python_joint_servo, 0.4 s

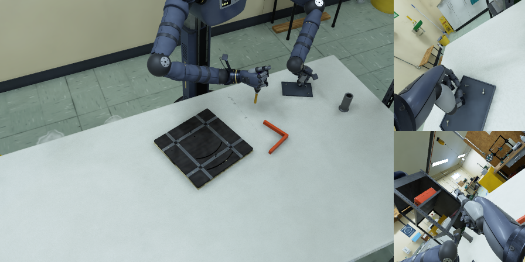R joints 59 54 -108 117 98 54 43, 474 -69 269, 26 96 12, 94 -28 18, 0, tips 64 96 80, 22 34 62, 5 30 59, -12 27 53, -27 39 71. L joints 63 25 -101 83 -125 105 -16, 474 211 13, -1 5 -100, 12 -99 -5, 1, tips 17 -35 107, 18 -58 108, 6 -43 74, -10 -40 66, -21 -39 59. Torso joints 739. Base. Camera 1246 -1119 1369, -49 41 -77, 64 77 0
right.servo_j([1.024, 0.946, -1.886, 2.035, 1.719, 0.943, 0.751])
right.gripper.move(0.000)
right.move_thumb(0.064, 0.096, 0.080)
right.move_index(0.022, 0.034, 0.062)
right.move_middle(0.005, 0.030, 0.059)
right.move_ring(-0.012, 0.027, 0.053)
right.move_little(-0.027, 0.039, 0.071)
left.servo_j([1.095, 0.430, -1.761, 1.450, -2.181, 1.828, -0.278])
left.gripper.move(0.001)
left.move_thumb(0.017, -0.035, 0.107)
left.move_index(0.018, -0.058, 0.108)
left.move_middle(0.006, -0.043, 0.074)
left.move_ring(-0.010, -0.040, 0.066)
left.move_little(-0.021, -0.039, 0.059)
torso.move(0.739)
base.move(0.000, 0.000, 0.000)

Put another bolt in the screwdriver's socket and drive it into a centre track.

right.servo_j([1.027, 0.948, -1.886, 2.038, 1.723, 0.939, 0.745])
right.move_index(0.022, 0.035, 0.061)
right.move_middle(0.005, 0.032, 0.059)
right.move_ring(-0.011, 0.028, 0.051)
right.move_little(-0.028, 0.040, 0.069)
left.servo_j([1.094, 0.429, -1.762, 1.436, -2.183, 1.820, -0.287])
left.move_ring(-0.010, -0.040, 0.065)
